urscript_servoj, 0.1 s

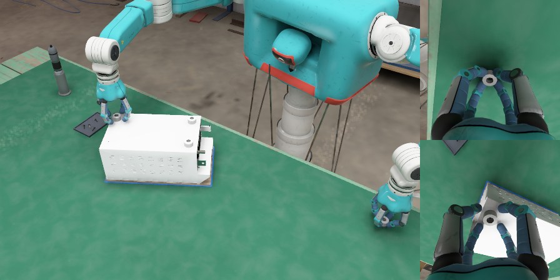R joints 85 37 -76 49 -87 86 97, 617 -245 146, 0 1 -100, -37 93 1, 42, tips 0 -28 124, 27 0 123, 0 28 123, -27 0 123. L joints 24 100 -60 124 -104 52 120, 270 474 16, 0 0 -100, 14 99 0, 21, tips 0 16 123, 16 0 123, 0 -18 123, -17 0 123. Torso joints 412. Base. Camera 1041 612 848, -52 -55 -66, -73 69 0
servoj([1.4796, 0.6471, -1.3260, 0.8615, -1.5254, 1.4975, 1.6891]) # right
rq_move(170) # right
set_thumb([0.000, -0.028, 0.124]) # right
set_index([0.027, 0.000, 0.123]) # right
set_middle([0.000, 0.028, 0.123]) # right
set_ring([-0.027, 0.000, 0.123]) # right
servoj([0.4239, 1.7529, -1.0487, 2.1640, -1.8085, 0.9095, 2.0941]) # left
rq_move(213) # left
set_thumb([0.000, 0.016, 0.123]) # left
set_index([0.016, 0.000, 0.123]) # left
set_middle([0.000, -0.018, 0.123]) # left
set_ring([-0.017, 0.000, 0.123]) # left
set_torso([0.412])
set_base([0.000, 0.000, 0.0000])

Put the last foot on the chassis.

servoj([1.4841, 0.6490, -1.3249, 0.8648, -1.5241, 1.5014, 1.6918]) # right
rq_move(169) # right
servoj([0.4275, 1.7599, -1.0447, 2.1683, -1.7997, 0.9133, 2.0910]) # left
rq_move(243) # left
set_thumb([0.000, 0.007, 0.119]) # left
set_index([0.002, 0.000, 0.116]) # left
set_middle([0.000, -0.005, 0.117]) # left
set_ring([-0.004, 0.000, 0.117]) # left
set_base([0.000, 0.000, -0.0002])
